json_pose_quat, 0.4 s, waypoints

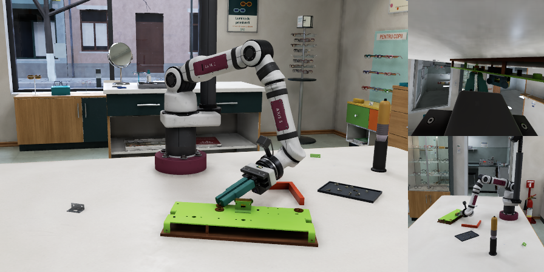R 430 24 43, 39 -87 -32, 91 41 0, 6. Camera 1318 -231 385, -95 22 -20, 23 97 1
{"arm": {"position": [0.430, 0.024, 0.043], "rotation": [0.490, 0.441, 0.681, -0.318], "gripper": 0.006}}

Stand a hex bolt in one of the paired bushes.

{"arm": {"position": [0.430, 0.024, 0.042], "rotation": [0.488, 0.444, 0.682, -0.317], "gripper": 0.021}}
